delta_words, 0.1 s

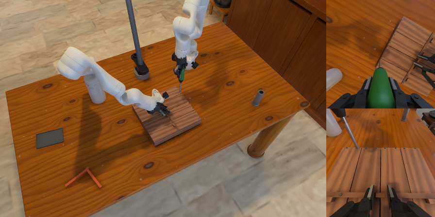R 20 1117 788, 55 77 32, 50 0 -87, 28. L 107 976 941, 2 100 0, -55 1 -84, 36. Camera 1966, 0 82 58, 100 -1 0

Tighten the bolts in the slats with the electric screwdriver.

L up 3 tipaway 0 close 36
